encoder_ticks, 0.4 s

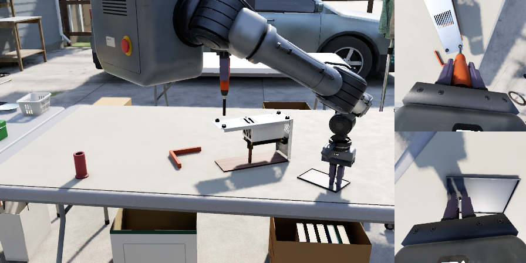R joints 55 31 -75 60 -70 -23 92, 529 -264 15, 0 0 -100, -32 95 0, 12. L joints 132 15 -116 132 -53 22 -20, 312 54 352, 0 0 -100, -70 -71 0, 35. Torso joints 482. Base. Camera -522 -924 642, 55 75 -36, 80 -60 -2
2673,2403,1193,2735,1249,1786,3100,12,3552,2223,730,3550,1442,2296,1818,35,482,0,0,2048

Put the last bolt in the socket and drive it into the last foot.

2677,2409,1197,2748,1240,1787,3101,12,3553,2223,731,3550,1442,2298,1817,25,482,0,0,2048
